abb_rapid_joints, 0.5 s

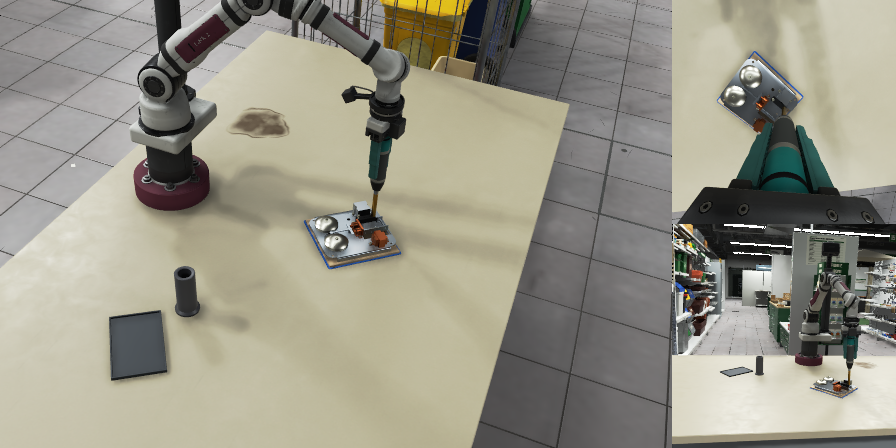R joints -8 38 79 -18 74 -3, 466 73 924, -1 5 -100, 19 98 5, 33. Camera 786 -1160 1820, -24 73 -64, 93 36 7
MoveAbsJ [-7.6,38.0,79.1,-17.7,74.0,-3.4], vmax, fine, tool0;
g_MoveTo 33.2;

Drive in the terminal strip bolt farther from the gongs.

MoveAbsJ [-6.9,38.1,79.3,-16.2,73.9,-4.7], vmax, fine, tool0;
g_MoveTo 0.5;
